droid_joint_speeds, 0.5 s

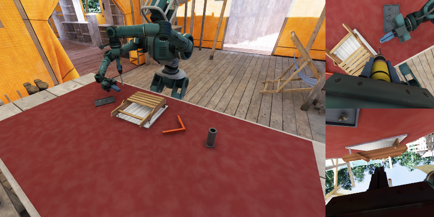R joints 61 47 -82 82 -22 52 76, 493 -88 105, 0 98 -22, -100 -1 -6, 2. L joints 118 1 -104 71 -60 88 20, 467 -55 276, 0 -1 -100, -71 -70 0, 34. Torso joints 331. Base. Camera 1087 734 598, -67 -48 -57, -57 82 -2

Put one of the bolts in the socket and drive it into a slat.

[-0.04, -0.06, 0.02, 0.00, 0.07, -0.05, 0.03, 0.97, -0.03, 0.00, -0.02, 0.04, -0.02, -0.04, 0.04, 1.00, 0.000, 0.000, 0.000, 0.000]
